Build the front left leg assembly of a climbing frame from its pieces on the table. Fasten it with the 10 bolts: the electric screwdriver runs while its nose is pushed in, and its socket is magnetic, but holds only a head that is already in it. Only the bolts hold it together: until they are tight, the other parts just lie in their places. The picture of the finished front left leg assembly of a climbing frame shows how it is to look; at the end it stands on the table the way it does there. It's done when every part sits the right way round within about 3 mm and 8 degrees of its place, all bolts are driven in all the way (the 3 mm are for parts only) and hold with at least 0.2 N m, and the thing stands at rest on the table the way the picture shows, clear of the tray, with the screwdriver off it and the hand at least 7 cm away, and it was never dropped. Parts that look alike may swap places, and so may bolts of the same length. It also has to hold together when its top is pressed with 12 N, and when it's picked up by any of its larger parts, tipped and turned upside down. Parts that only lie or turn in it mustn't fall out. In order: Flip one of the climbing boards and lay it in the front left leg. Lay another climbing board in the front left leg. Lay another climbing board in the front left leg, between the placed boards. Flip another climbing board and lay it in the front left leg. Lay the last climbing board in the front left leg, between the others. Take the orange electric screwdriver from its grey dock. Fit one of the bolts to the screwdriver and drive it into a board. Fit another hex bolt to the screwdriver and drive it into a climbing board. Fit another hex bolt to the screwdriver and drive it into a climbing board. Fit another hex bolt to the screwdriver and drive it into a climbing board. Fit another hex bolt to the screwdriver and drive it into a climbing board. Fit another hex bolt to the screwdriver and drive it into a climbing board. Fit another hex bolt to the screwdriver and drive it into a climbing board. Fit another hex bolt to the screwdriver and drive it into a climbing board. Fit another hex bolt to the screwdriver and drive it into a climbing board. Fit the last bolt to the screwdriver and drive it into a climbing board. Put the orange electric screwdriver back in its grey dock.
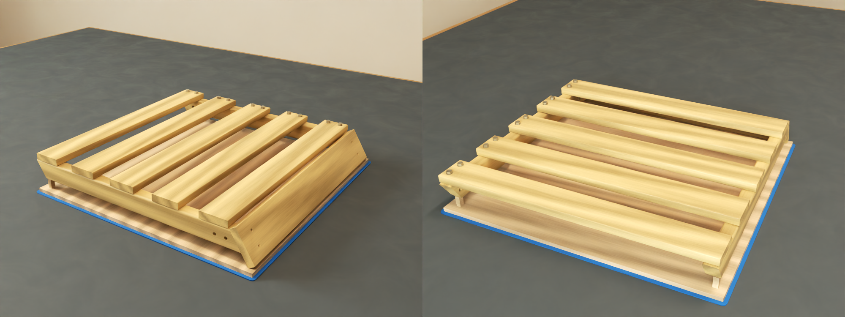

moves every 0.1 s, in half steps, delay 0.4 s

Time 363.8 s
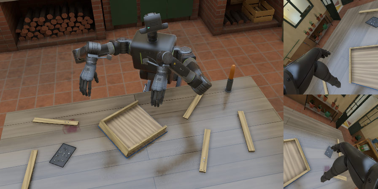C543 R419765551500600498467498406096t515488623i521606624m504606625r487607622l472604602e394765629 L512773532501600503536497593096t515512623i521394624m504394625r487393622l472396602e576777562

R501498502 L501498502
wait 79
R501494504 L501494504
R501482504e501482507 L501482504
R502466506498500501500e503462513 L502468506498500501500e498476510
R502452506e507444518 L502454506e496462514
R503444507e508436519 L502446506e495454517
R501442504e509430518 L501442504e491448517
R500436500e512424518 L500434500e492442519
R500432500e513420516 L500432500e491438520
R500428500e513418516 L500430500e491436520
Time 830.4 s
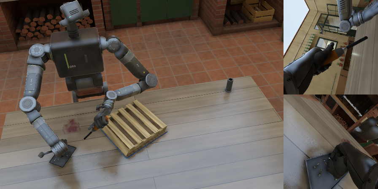C543 R366852507495599512462488592002t517534606i518560608m507543574r490540566l478539559e334779531 L438803499526555421563553557000t565404578i521469574m506472562r489473557l472460570e499803603

Rt500504498i501495497m500500497r500500497l501501498
Rt500506498i501494497
Rm500500497r500500497l501500497
R498498501m500500497r500500497l501500498
R498500501t500497502i499504503m500500502r500500502l500500502
Rt500496503i499505504m500500502
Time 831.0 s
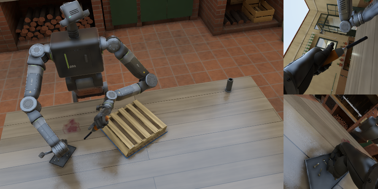C543 R366852507495599512462487592000t518537604i519556606m507543572r490540564l479539558e335780531 L438803499526555421563553557000t565404578i521469574m506472562r489473557l472460570e499803603

Rt500498502i500501502m500500504r500500503
R498502501t500501500i500497499m499500500r500501500l500499500
R498502501t501503499i501495498m500500497r500500497l500500497
Rt500503499
Rt500501501i500499500m500500497r500500497l501501497
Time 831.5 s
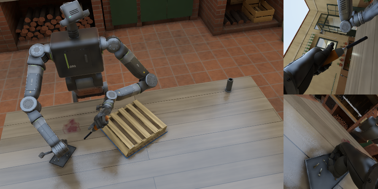C543 R366852507495599512462487592000t518538605i519557608m507543572r490540565l479539558e335780531 L438803499526555421563553557000t565404578i521469574m506472562r489473557l472460570e499803603

Rt500498502i500502501m500500497r500501497l500501498
Rt500499501i499500500m500501500r500501499l500501500
Rt500502500i500497499m500501500
Rm500500499r500500499l501500500
Rt500503499m500500498l500500499
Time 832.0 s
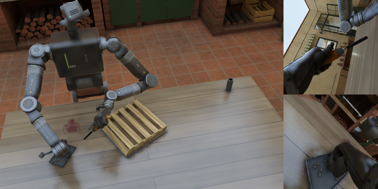C543 R366852506495599512462487592000t518540605i519554607m506543569r490540562l479540555e335780531 L438803499526555421563553557000t565404578i521469574m506472562r489473557l472460570e499803603

Ri501497498m500500497r500501498l500500498
Rr500501498
R500498503i500497499l500501498
Rt500502500l501500500
R498500501m500500501
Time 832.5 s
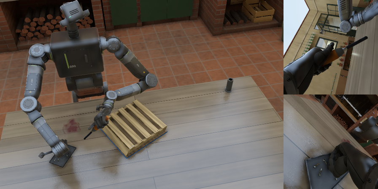C543 R366852507495599512462487592000t518540605i519554607m507544567r490541560l479540554e335780531 L438803499526555421563553557000t565404578i521469574m506472562r489473557l472460570e499803603

Rr500500501
Rl500500501
Rm500500501
hold
hold
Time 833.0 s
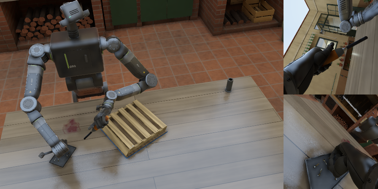C543 R366852507495599512462487592000t517541605i519554607m507544566r490542558l479541553e335780531 L438803499526555421563553557000t565404578i521469574m506472562r489473557l472460570e499803603

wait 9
R498500501
R498496501
R498490501
R498484501499502498500t501502499
R500480503499512498500t501503499
R498482501499526498500t501504498i501496498
R500486500500542497500m500501499r499500499l500500499
R499490498502558496500t501505497i501495497m500501498r499500498l500501498
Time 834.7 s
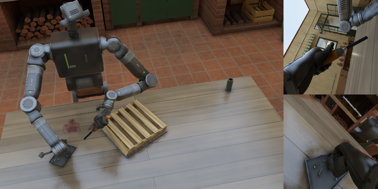C543 R366851506495599512462487592000t517541605i519553607m507544567r490542559l479541554e334779531 L438803499526555421563553557000t565404578i521469574m506472562r489473557l472460570e499803603

R500492497502568496500m500501497r500501498
R500494497503572495500r500501498l500501498
R502494499505572493500m500500498e443508518
R500494497506572495500
R500492497506572495500r500500499
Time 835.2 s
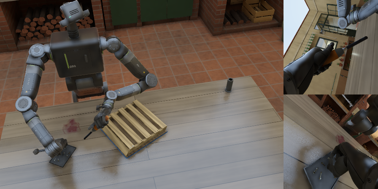C543 R367848506500599512490488599000t518541605i519553607m507545566r490542558l478541553e328779531 L438803499526555421563553557000t565404578i521469574m506472562r489473557l472460570e499803603

R502494499509572495500
R500492497511572494500
R500494497513572494500
R499494498513572494500e433508544
R500494500515572496500
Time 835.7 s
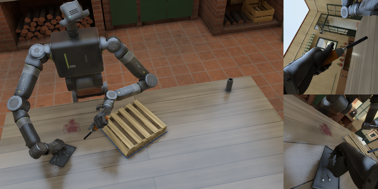C543 R368847503512598513550483585000t518541605i519553607m507545563r490543556l478542551e314782536 L438803499526555421563553557000t565404578i521469574m506472562r489473557l472460570e499803603

R500492500516570495500
R500494500519570492500
R500496500521568491500
R500498500523566487500e454502545
R500498500526566482500
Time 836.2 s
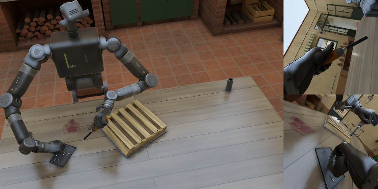C543 R368845501524596513590473535000t518541605i519553607m507545563r490543556l478542551e297785547 L438803499526555421563553557000t565404578i521469574m506472562r489473557l472460570e499803603

R500500500529564479500
R503502500531560478500
R502502499535558477500i501495498 L501496502
R502502499538558477500 L500490500
R504502499542556476500t501506497 L497484500
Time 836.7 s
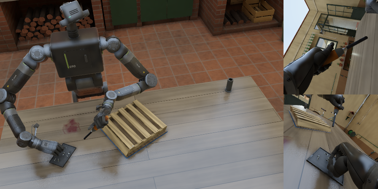C543 R367845499541590512589464472000t518541605i519553607m507545563r490543556l478542551e285787559 L438803499526555421563553557000t565404578i521469574m506472562r489473557l472460570e499803603

R504502499547552478500 L483488498501500502500
R503502500548548480500 L465500495
R503500500546544481500 L441512491
R503500500540536483500 L416520485
R500500500530524486500 L405530484e414540469
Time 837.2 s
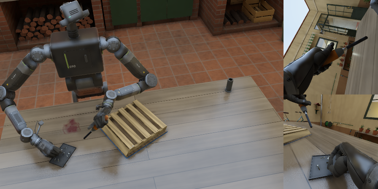C543 R366846498565575512553467421000t518540606i519553608m507545563r490543556l478542551e280789568 L438801499526555420563553557000t565404578i521469574m506472562r489473557l472460570e499803602

R500498500517514492500 L406542485500500503500
R501498502507506497500 L418552491e423532490
L438556496
L456550497501500502500
L472534497
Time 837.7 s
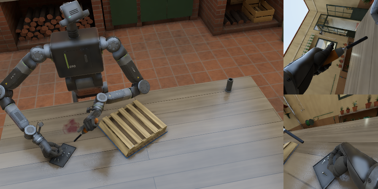C543 R366847499580559512518495402000t518541606i519553608m507545563r490543556l478542551e278786568 L421805496526555421562553557000t565404578i521469574m506472562r489473557l472460570e485810596

L485516497
hold
hold
hold
hold
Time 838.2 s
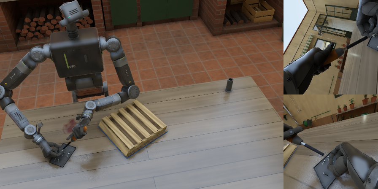C543 R366847499581557511515498401000t518541606i519553608m507545563r490543556l478542551e278786568 L406818494526555421562554558000t565404578i521469574m506472562r489473557l472460570e470817595

hold
Re501506504 L501498502
Re503514513
Re504520517
Re506524521
Re509528524
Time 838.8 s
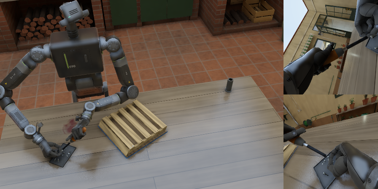C543 R366847499581557511515498401000t518541606i519553608m507545563r490543556l478542551e278786568 L405819493526555421562554558000t565404578i521469574m506472562r489473557l472460570e469817595

Re513532528
R503498500e515538532
Re520542535
Re526546538
Re533548541
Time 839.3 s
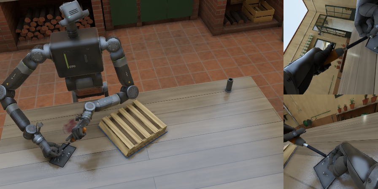C543 R366847499581557512515498401000t518541606i519553608m507545563r490543556l478542551e279791572 L405819493526555421562554558000t565404578i521469574m506472562r489473557l472460570e469817595

Re538550541
Re547552542
Re554550539
Re542536527
hold
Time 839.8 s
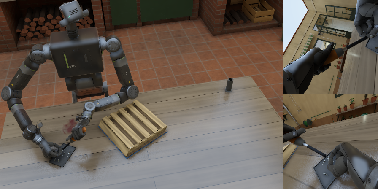C543 R366847499581557512515498401000t518541606i519553608m507545563r490543556l478542551e285802581 L405819493526555421562554558000t565404578i521469574m506472562r489473557l472460570e469817595

hold
hold
hold
hold
R501498502
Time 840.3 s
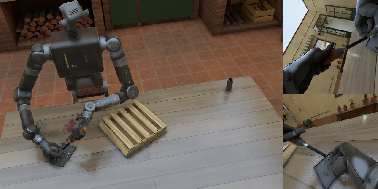C543 R366847499581557512515498401000t518541606i519553608m507545563r490543556l478542551e295812589 L405819493526555421562554558000t565404578i521469574m506472562r489473557l472460570e469817595

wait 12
Rt501506496
hold
hold
hold
hold
hold
hold
hold
L503498503
L504502505
L504504505
L503504503
Ri501496498 L500502503
L500502503
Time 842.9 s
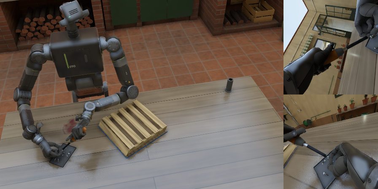C543 R366847499581557512515498401000t518541606i519553608m507545563r490543556l478542551e295811589 L405819494526555421562554558000t565404578i521469574m506472562r489473557l472460570e469817595

hold
hold
hold
hold
hold
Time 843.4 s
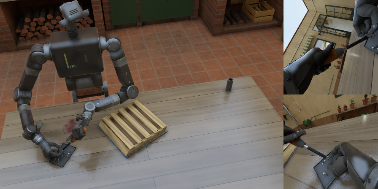C543 R366847499581557512515498401000t518541606i520553608m507545563r490543556l478542551e295811589 L405821494526555421562554558000t565404578i521469574m506472562r489473557l472460570e468817596

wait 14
L500498500
L499500498
L496502498
L496502498
L497502503
hold
L503500503
L504500499
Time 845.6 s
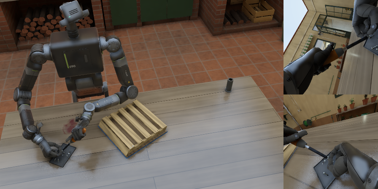C543 R366847499581557512515498401000t518541606i520553608m507545563r490543556l478542551e295811589 L404821494526555421562554558000t565404578i521469574m506472562r489473557l472460570e468818596

L503500497
L499498498
L497496500
L497496503
R503496500 L498498504
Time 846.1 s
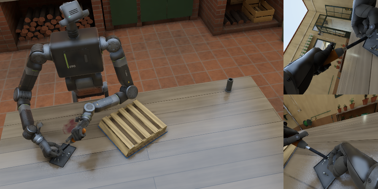C543 R366847499581557511515498401000t518541606i520553608m507545563r490543556l478542551e295811589 L404822494526555421562554558000t565404578i521469574m506472562r489473557l472460570e467818596

Rt502506496 L501500504
L505502503
L506500501
L503500497
L500496497r499498496
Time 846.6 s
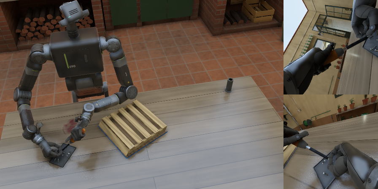C543 R366847499581557512515498401000t518541606i520553608m507545563r490543556l478542551e295811589 L403822494526555421562554558000t565404578i521469574m506472562r489473557l472460570e467818596

Ri500495497
L500494500
L501496502
hold
L503498503
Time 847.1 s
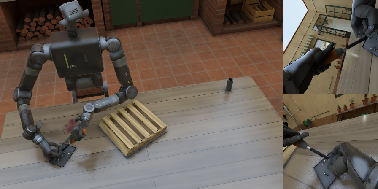C543 R366847499581557511515498401000t519541605i520553608m507545563r490543556l478542551e295811589 L403822493526555421561554558000t565404578i521469574m506472562r489473557l472460570e467818596

hold
hold
Rt500506497 L503498500
hold
hold
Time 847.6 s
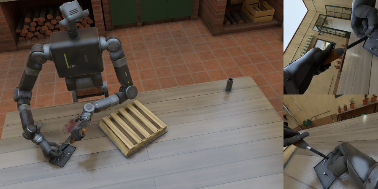C543 R367847499581557512515498401000t519541605i519553608m507545563r490543556l478542551e295811589 L403822494526555421562554558000t565404578i521469574m506472562r489473557l472460570e467818596

hold
hold
hold
hold
hold
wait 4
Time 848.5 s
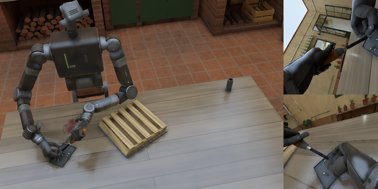C543 R366847499581557512515498401000t518541606i519554608m507545563r490543556l478542551e295811589 L403822494526555421562554558000t565404578i521469574m506472562r489473557l472460570e467818596

Ri501494496
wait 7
L501498502
L500500500
L497498500494506499500
L495496497486514498500
L495496497480520498500
L495494497479522496500
L495492497479522496500
L495492497479522496500
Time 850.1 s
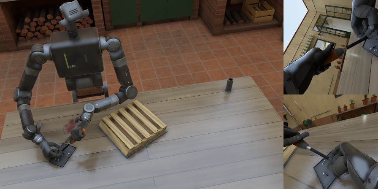C543 R366847499581557511515498401000t518541606i519553608m507545563r490543556l478542551e295811589 L403822493525554420562554556000t565404578i521469574m506472562r489473557l472460570e467818597

L495492497479522496500
L493492498479522496500
L493492498479522496500
L494492499478522498500
L500496500489512499500
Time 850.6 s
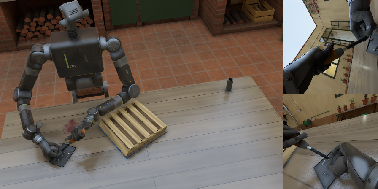C543 R366847499581557512515498401000t518541606i519553608m507545563r490543556l478542551e295811589 L400820492510538408573561533000t565404578i521469574m506472562r489473557l472460570e471817598

L504500499507494502500
L505504503521480504500
L505504506524476504500
L508504507524476504500
L508506507524476504500
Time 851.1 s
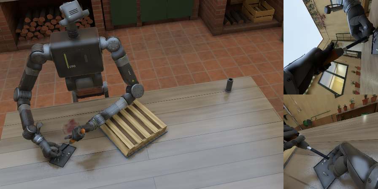C543 R366847499581557512515498401000t517541606i519553608m507545563r490543556l478542551e295811589 L398818491495521402578562509000t565404578i521469574m506472562r489473557l472460570e478812592

L509506505525474503500
L507506505525474503500
L507506505527474504500
L506506508525476506500
L506504508524476504500
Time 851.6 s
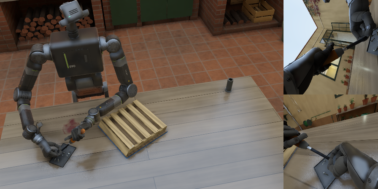C543 R366847499581557511515498401000t517541606i519553608m507545563r490543556l478542551e295811589 L400820492512540409571560535000t565404578i521469574m506472562r489473557l472460570e466820603

L506504508524474504500
L506504508525474503500
L505504509525476503500
L505504509524476504500
L506504511524474504500
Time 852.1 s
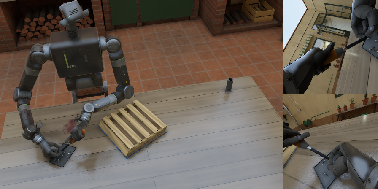C543 R366847499581557512515498401000t517541606i519553608m507545563r490543556l478542551e295811589 L403823494528559424559552562000t565404578i521469574m506472562r489473557l472460570e460821601

L505502509518480503500
hold
hold
hold
L501498502502500499500
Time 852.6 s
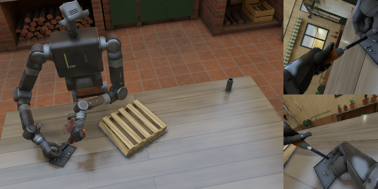C543 R366847499581557512515498401000t517541606i519553608m507545563r490543556l478542551e295811589 L405826497540574445542538582000t565404578i521469574m506472562r489473557l472459570e448821599

L500498500
hold
Ri501495497 Le460506530
hold
hold
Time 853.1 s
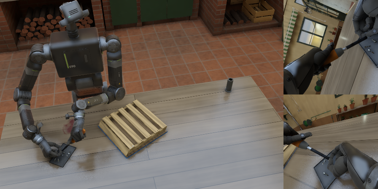C543 R366847499581557512515498401000t517541606i519553608m507545563r490543556l478542551e295811589 L405826498542576451538535586000t565404578i521469574m506472562r489473557l472460570e446821599

hold
L503498500
hold
hold
hold
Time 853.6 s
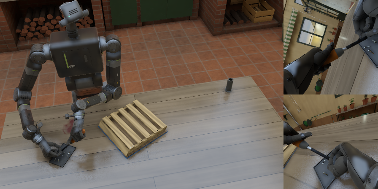C543 R366847499581557511515498401000t517541606i519553608m507545563r490543556l478542551e295811589 L405826498542576451538535586000t565404578i521469574m506472562r489473557l472460570e441822603

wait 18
Rt502507496 Le508500494
L503498500e514498489
Le517498486
R503498500t501504497i500497498 L503496500e516496487
Rt500501500i500499500 L504494502e517496486
Rt500499500i500501500 L508492504e522496485
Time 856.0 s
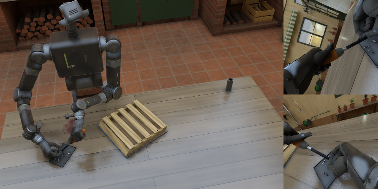C543 R366847499581557512515498401000t517541606i519553608m507545563r490543556l478542551e295811589 L405826498542576451538535586000t565404578i521469574m506472562r489473557l472460570e441822602

Rt500498500i500502500 L517482505e529496485
Rt500497500i500503500 L529468505500500497500
Rt500497500i500503500 L547450504501500492500
Rt500496500i499504500m500499504r500498502l500499501 L562436504503500485500e537490478
Rm500499506r500498506l501498505 L572426507505500481500e562478458
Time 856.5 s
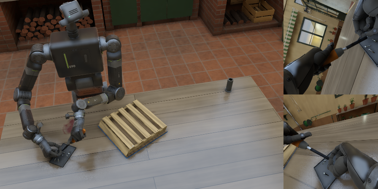C543 R367847499581557511515498401000t518540606i519553608m507545563r490543556l478542551e295811589 L406826498542576451538535586000t565404578i521469574m506472562r489473557l472460570e446821599

Rm500500506r500500505l500499503 L582424509506498475500e571470451
R501498502498500504500i500501500m500500506r500500503l501499505 L589426508506498472500
R500498500495498509500m500500502r500500502l500499504 L597436509507498471500
R502496499488494523500m500500502r500500502 L604450512507500471500e558484499
R502494496480488536500m499500502r500500502 L611462511505498471500
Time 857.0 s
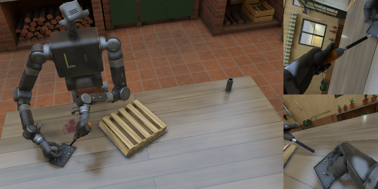C543 R366847499581557511515498401001t517535606i518559608m507544566r490541558l478541553e295811589 L419813499549572451542529586000t565404578i521469574m506472562r489473557l472459570e457819594

R502492496472482548500r500500502l501500501 L614472508505498471500
R502494496468478556500m500500502r500500502 L616474504505498471500
R503496495468472559500m500500502r500500502 L618476500506498472500
R505498493470466555500 L617478502506498472500e587458525
R504500492473458550500r500499501 L613480510506500472500
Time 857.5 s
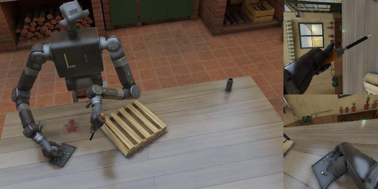C543 R366847498571569510520493402002t517535606i518560608m507544572r490541563l478539558e293809587 L444798501567559455547514587000t565404578i521469574m506472562r489473557l472459570e474813590

R502504493477454544500 L612486518506500472500
R501504494481454541500 L614496521504498476500
R500506497487462531500 L607508519503498482500
R500502497492476519500 L589522516502500490500
R499502498498488510500 L564530513502500496500
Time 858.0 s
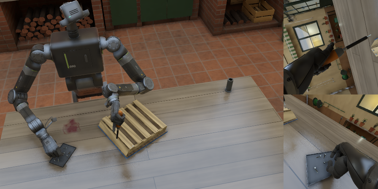C543 R367846496529596501551485416002t517535606i518560608m506543574r490541566l479539559e292805577 L474791502581541458547497588000t565404578i521469574m506472562r489473557l472459570e496803596

L532528508
R498498501500498500500 L511520504
L500508500500500500500
L498500501
hold
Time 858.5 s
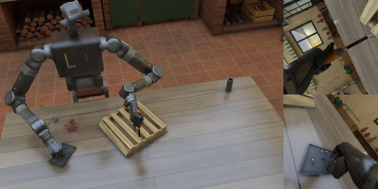C543 R367847494506600495576492435002t517535606i518560608m506543574r490540566l479539559e292801569 L499794506586530459546488588000t565404578i521469574m506472562r489473557l472459570e511794612

L498498501
hold
R500500500
hold
hold
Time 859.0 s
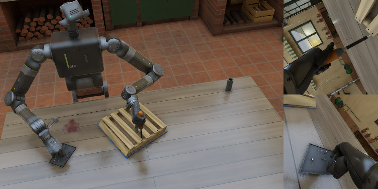C543 R367847495506600495576492436002t517535606i518560608m506543574r490540566l479539559e292801569 L500797506586530459546488588000t565404578i521469574m506472562r489473557l472459570e511794614

hold
hold
hold
hold
hold
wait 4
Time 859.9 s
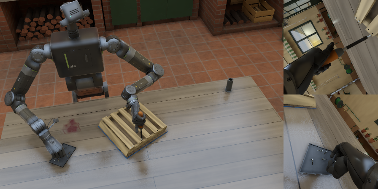C543 R367847494506600495576492436002t517535606i518560608m506543574r490540566l479539559e292801569 L500798506586530459546488588000t565404578i521469574m506472562r489473557l472459570e511794614

hold
hold
hold
hold
hold
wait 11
